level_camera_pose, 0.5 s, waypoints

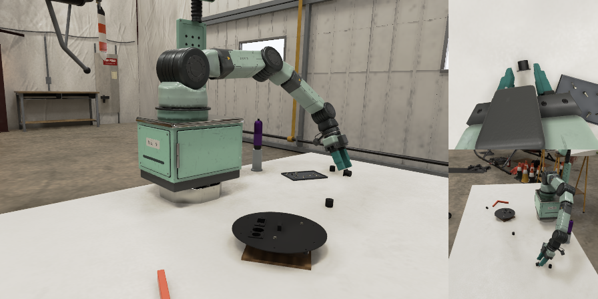R 474 292 1235, 33 88 -35, -73 0 -68, 43. Camera 1091, 0 19 98, 100 -2 0
R619573559533588465427500432043

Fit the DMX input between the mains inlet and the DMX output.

R619577558532588465426500432043
